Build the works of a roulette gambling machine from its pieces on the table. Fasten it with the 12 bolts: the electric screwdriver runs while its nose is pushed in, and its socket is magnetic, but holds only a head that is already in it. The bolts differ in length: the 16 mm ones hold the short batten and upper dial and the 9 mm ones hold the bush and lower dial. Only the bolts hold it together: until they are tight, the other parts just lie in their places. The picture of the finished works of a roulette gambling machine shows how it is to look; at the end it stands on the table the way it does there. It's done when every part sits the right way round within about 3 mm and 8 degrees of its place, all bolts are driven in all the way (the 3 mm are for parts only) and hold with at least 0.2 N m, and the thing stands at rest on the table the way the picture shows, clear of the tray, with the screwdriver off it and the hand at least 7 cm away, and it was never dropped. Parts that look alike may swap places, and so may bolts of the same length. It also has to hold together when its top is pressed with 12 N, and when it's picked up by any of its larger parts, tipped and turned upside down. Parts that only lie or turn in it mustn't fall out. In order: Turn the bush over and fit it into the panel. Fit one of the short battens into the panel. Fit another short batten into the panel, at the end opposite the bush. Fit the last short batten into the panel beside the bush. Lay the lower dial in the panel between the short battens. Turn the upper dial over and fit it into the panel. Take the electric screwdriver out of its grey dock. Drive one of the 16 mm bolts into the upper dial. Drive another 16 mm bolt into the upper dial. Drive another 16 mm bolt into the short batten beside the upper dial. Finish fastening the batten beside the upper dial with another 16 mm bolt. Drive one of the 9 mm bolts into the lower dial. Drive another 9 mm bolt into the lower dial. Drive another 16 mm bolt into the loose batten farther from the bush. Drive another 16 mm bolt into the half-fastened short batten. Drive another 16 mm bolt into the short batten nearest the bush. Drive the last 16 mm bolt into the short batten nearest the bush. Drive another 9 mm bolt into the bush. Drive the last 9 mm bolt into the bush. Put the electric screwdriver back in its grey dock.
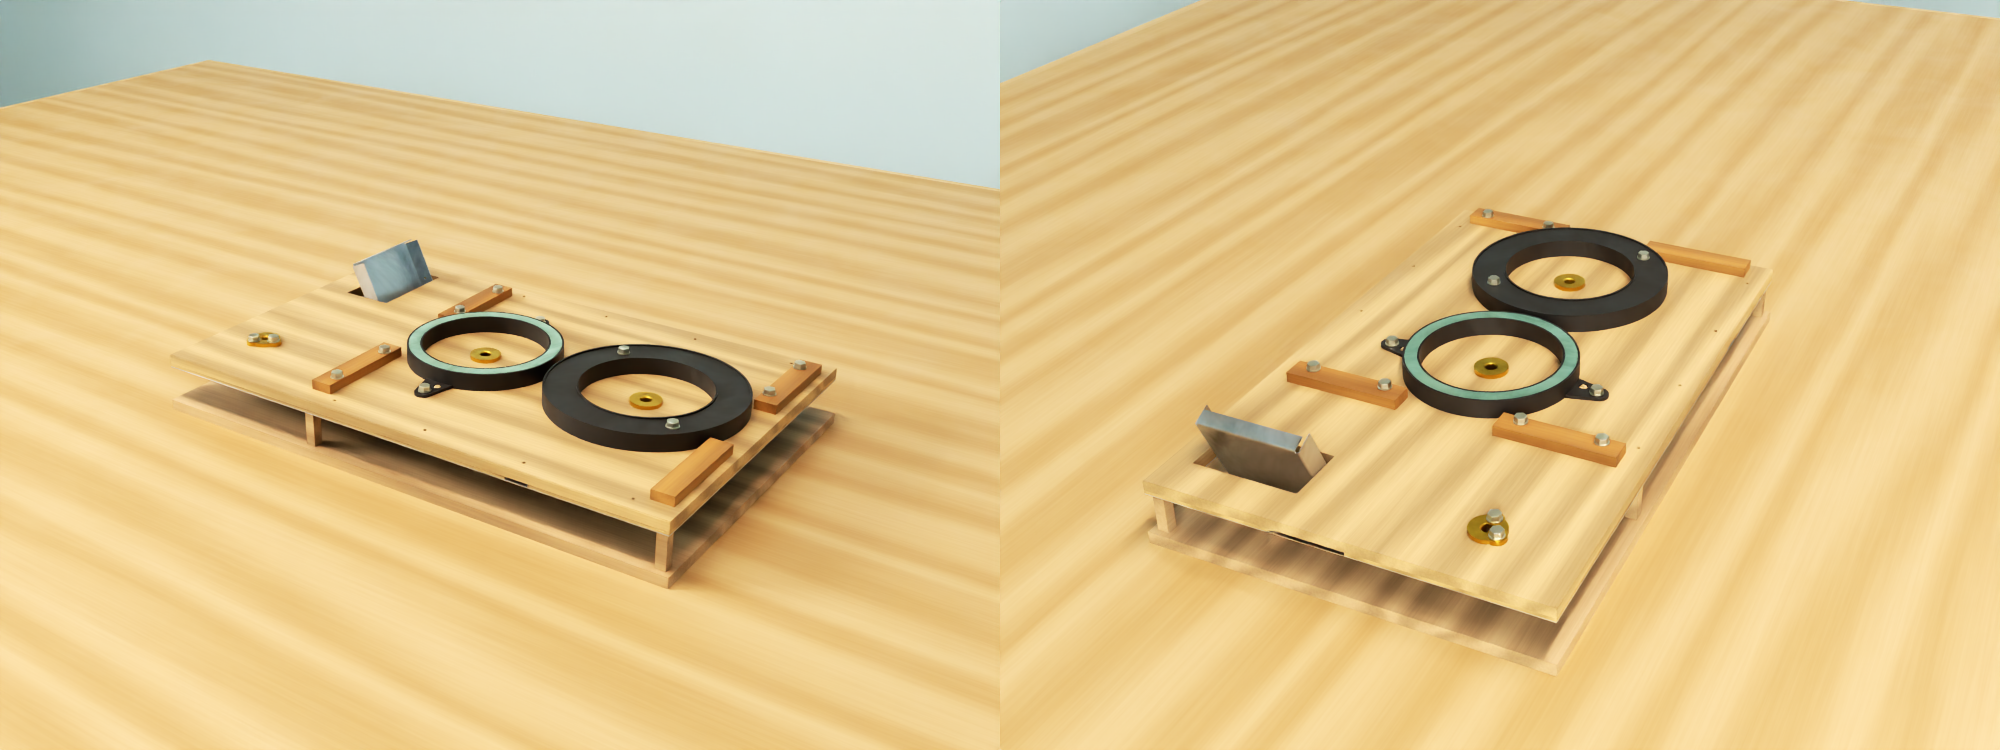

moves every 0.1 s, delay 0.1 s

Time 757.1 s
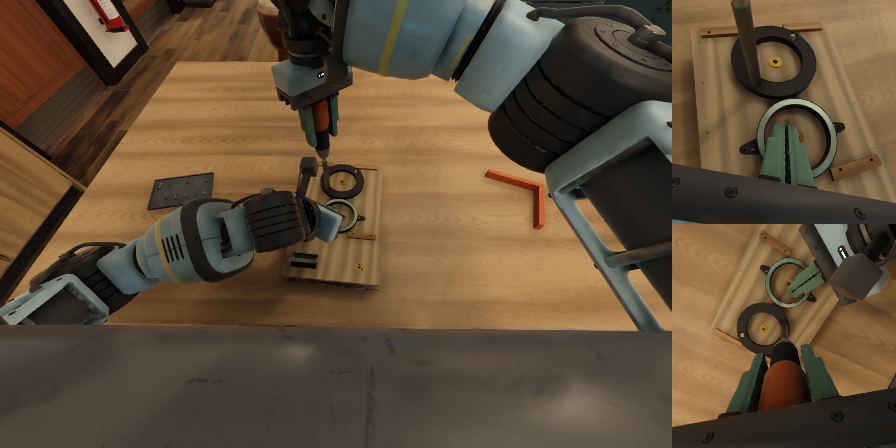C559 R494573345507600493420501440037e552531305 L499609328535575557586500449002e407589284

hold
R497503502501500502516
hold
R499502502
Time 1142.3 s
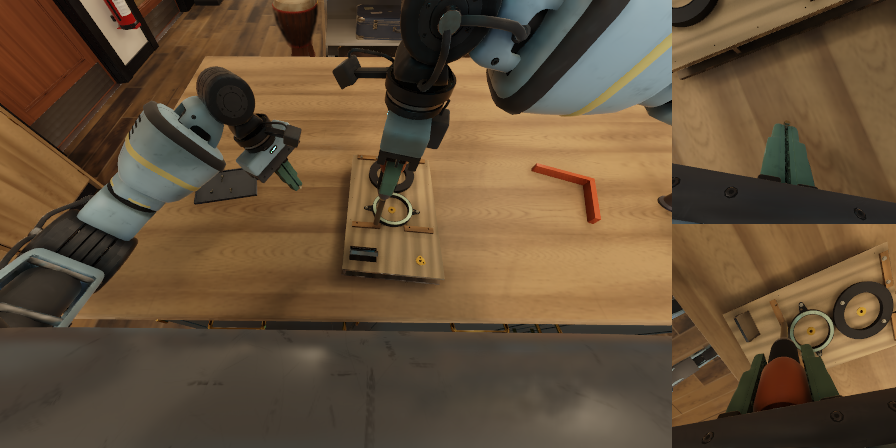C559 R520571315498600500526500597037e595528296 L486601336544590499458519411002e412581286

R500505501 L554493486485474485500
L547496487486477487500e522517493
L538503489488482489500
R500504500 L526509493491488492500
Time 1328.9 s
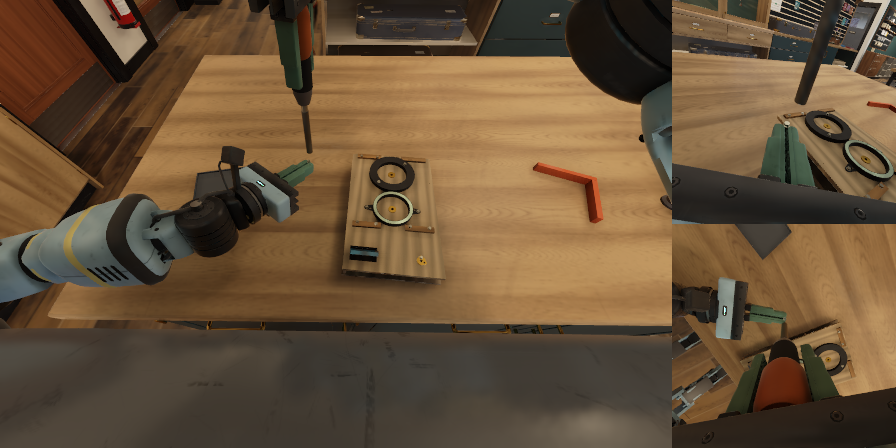C559 R487543337497600501526500597037e552509297 L486586338563516576577500437002e379571270

R500499500
hold
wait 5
L500499500
L500497500
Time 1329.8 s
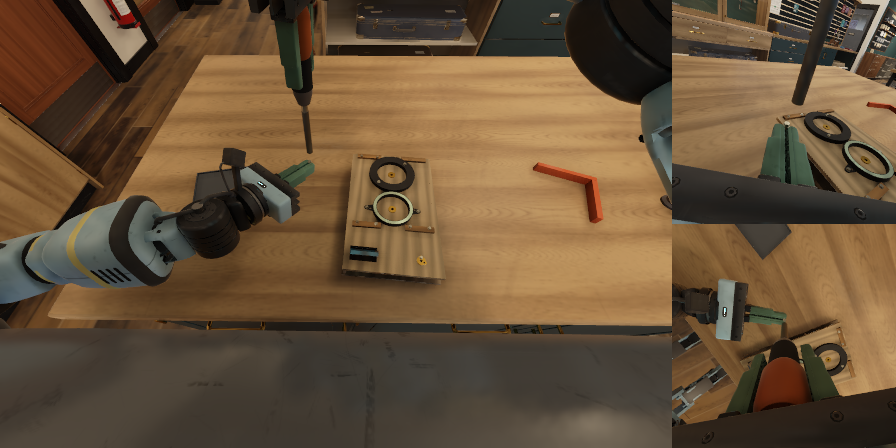C559 R487543337497600501526500597037e552509297 L486586338563516576577500436002e379570270

L500495499
L501494499
L502493499
L502493499
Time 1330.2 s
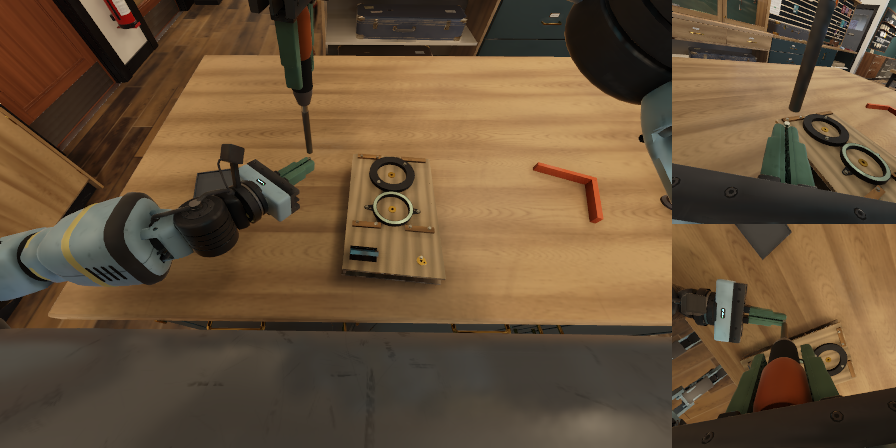C559 R487543337497600501526500597037e552509297 L486583338563516576577500436002e379569271

L502494499
L501494499
L501496499
hold
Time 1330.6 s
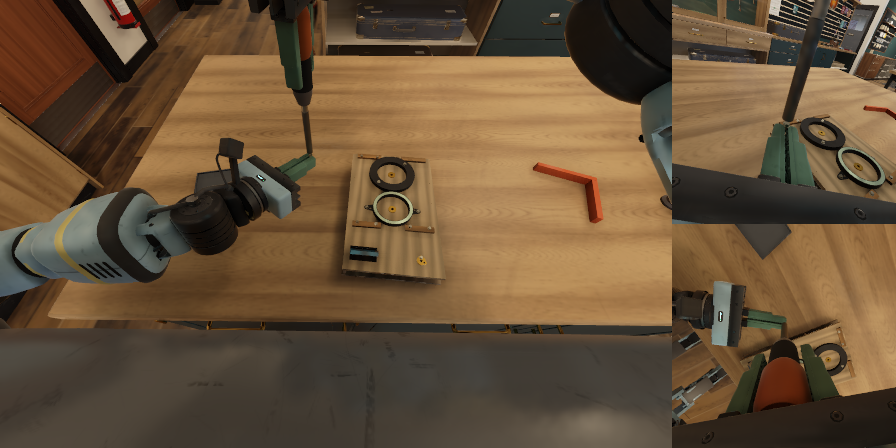C559 R487543337497600501526500597037e551509297 L487581337563516576577500436002e379568272

L500500500
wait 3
L500499500
L499497501
L499495501
L500494501
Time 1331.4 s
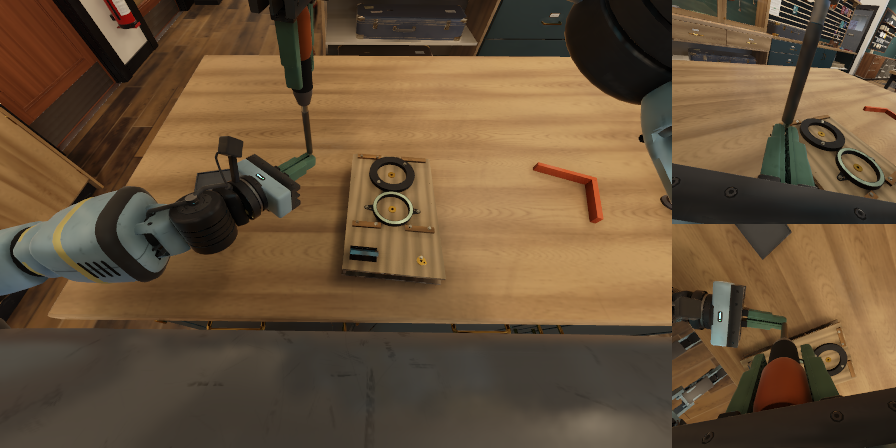C559 R487543337497600501526500597037e552509297 L487580337563516576577500436002e379567272

L501492501
L500490500
L500491500
hold
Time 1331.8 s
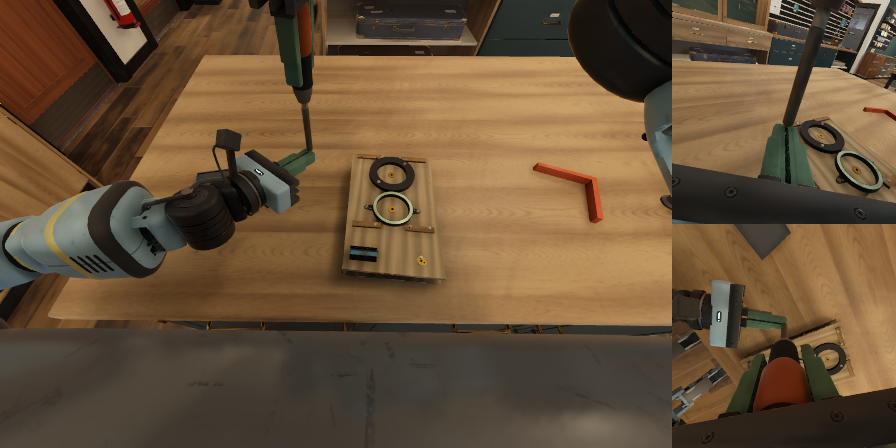C559 R486542337496600502526499597037e551508297 L486578338563517576577500436002e379565273

L500497500
L500502500
L500503500
L500502500
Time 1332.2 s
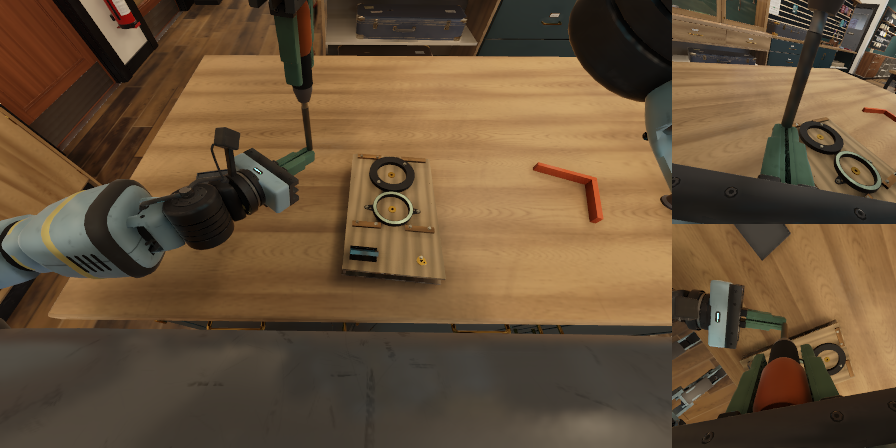C559 R487542337497600502526499597037e552509297 L487578338563517576577500436002e379566272

hold
hold
hold
hold
L500500500501500500515
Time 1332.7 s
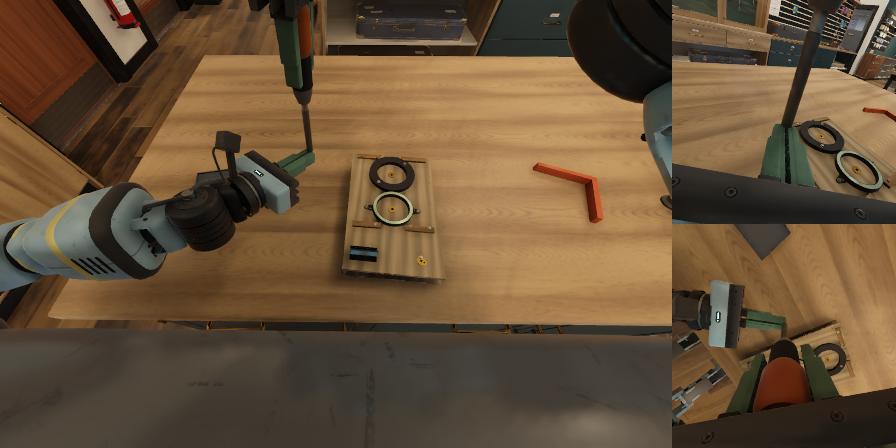C559 R487543337497600502526499597037e552509297 L487579338563516576577500436002e379566272

L500500500501500500509
hold
L501499500
L500499499
R499497500 L498498497
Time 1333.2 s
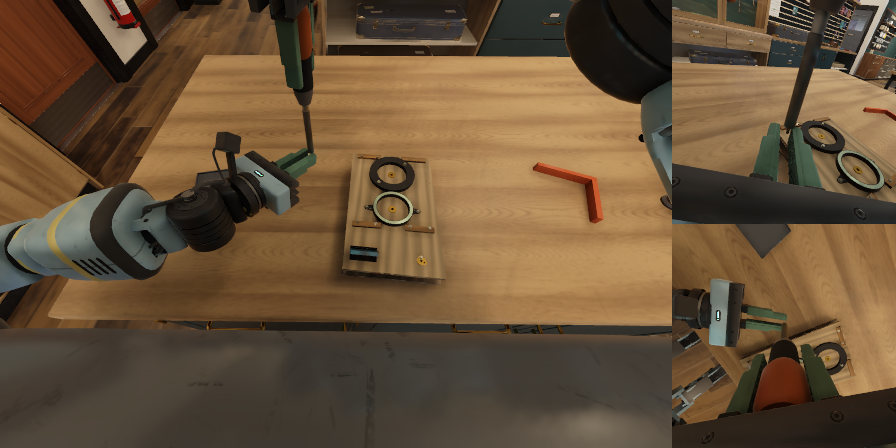C559 R487543337498600501526500597037e551509297 L487579338563516576577501436011e379566272

R499495500 L495498495
R500494499 L493498494499500500500
R503493497 L491500493497500500500
R510494492 L486499489493499499500
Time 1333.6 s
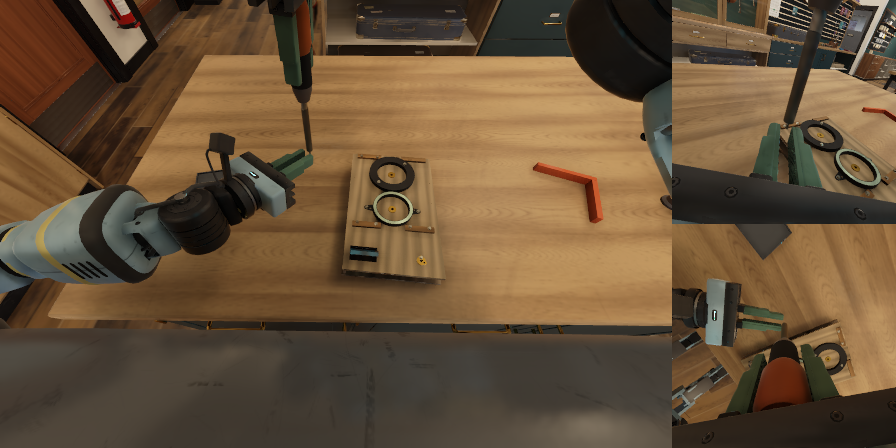C559 R487541336497600501526500597037e552508297 L484578335563517576577499436011e376565270

R517498486 L477499486488498499500
R525504480 L468498483481497500500
R530510476 L462498482476496500500
R532512476 L462498483475494501500
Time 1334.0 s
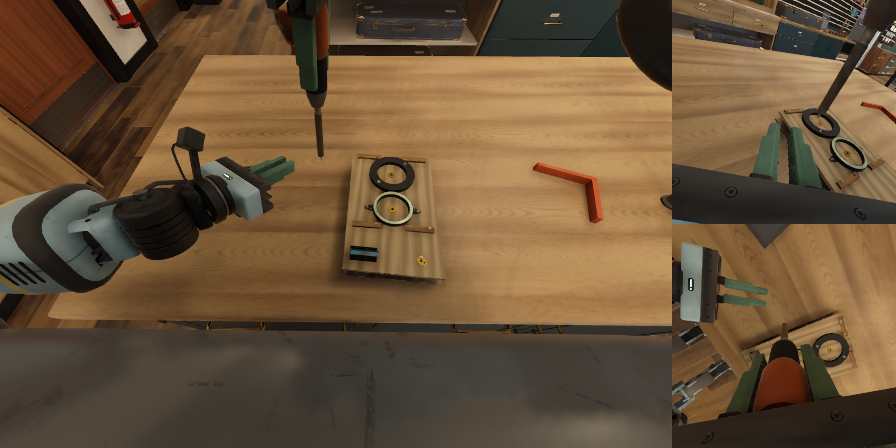C559 R495542330497600502526499597037e567509298 L473577329560532573579485441011e366552261

R533512477 L464497484474493501500
R532512476 L463496483474492501500
R530511475 L461496483474490502500
R530511474e536505491 L459495481473489503500
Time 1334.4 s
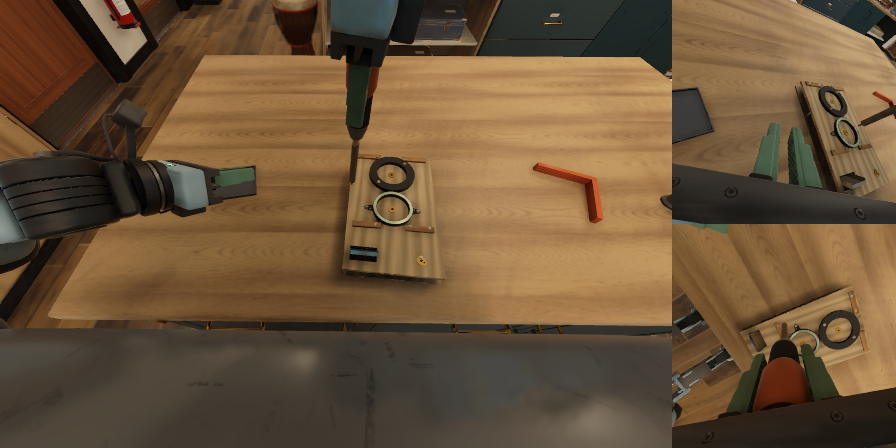C559 R509548319496600502526499597037e585513296 L456575321552559562585466460011e359540250

R534514474 L456494479472487504500
R537516473 L456494478473486504500
R537516470 L462496480477487505500
R536515469 L469497484482489505500
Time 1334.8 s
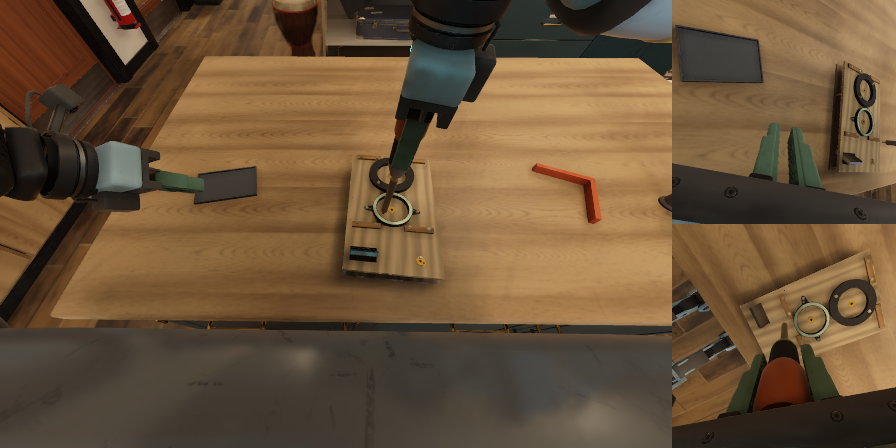C559 R525555308496600502526499597037e602518290 L438574312539582543591460493011e356536241

R535516471e537509478 L479499490487492503500
R531516475 L488500495492495502500
R523515482 L495501498
R516512489 L498501500
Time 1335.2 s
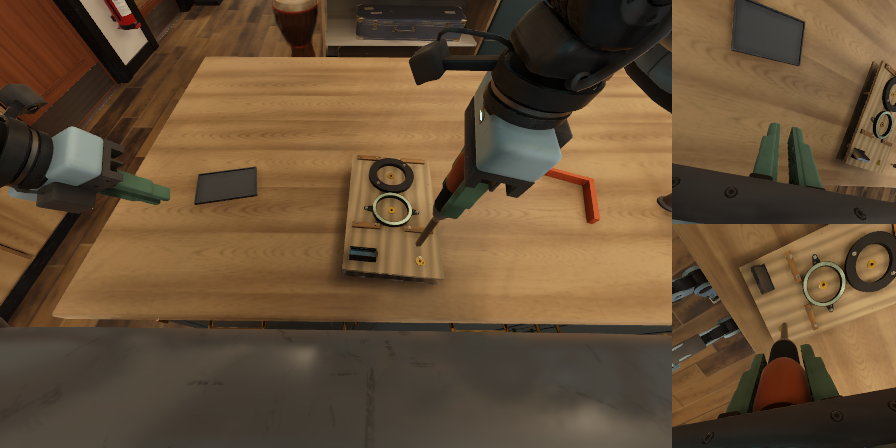C559 R539563296496600501526500597037e616523282 L430574308532589532593464509011e355535239

R508507495
R502504499
R500501500
hold
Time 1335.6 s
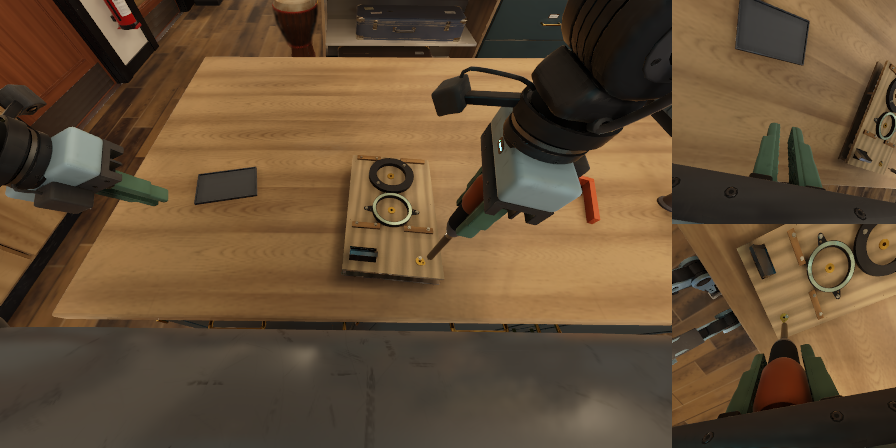C559 R542567294497600501526500597037e619525280 L430574308532589532593464509011e355535240

hold
hold
R500499500
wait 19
R500500500
R499502500
R499504500
